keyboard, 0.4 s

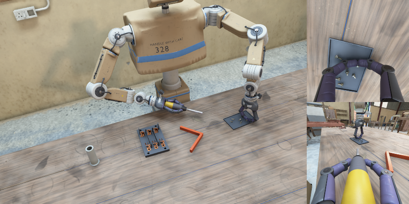R 40 965 1177, 95 24 -22, -23 -1 -97, 26, tips 0 -21 146, 0 21 146. L 391 1023 1089, 0 100 0, 61 0 -79, 0, tips 0 7 131, 0 -8 131. Base. Camera 1025, -7 61 79, 99 12 0

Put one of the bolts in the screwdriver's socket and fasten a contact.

R> x15 L> a3 r8 w1 e1 thumb 0 0 -3 index 0 2 -3
